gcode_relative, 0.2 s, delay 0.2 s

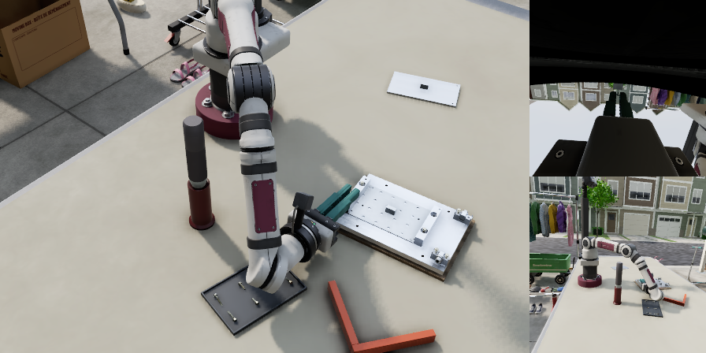R 359 -93 57, -2 100 -8, -100 -1 2, 6. Camera 716 -785 821, -45 57 -69, 77 63 1

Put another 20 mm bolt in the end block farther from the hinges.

G91 G1 X0.4 Y-0.5 Z-3.6 A0.0 B0.0 C0.0 S0.0
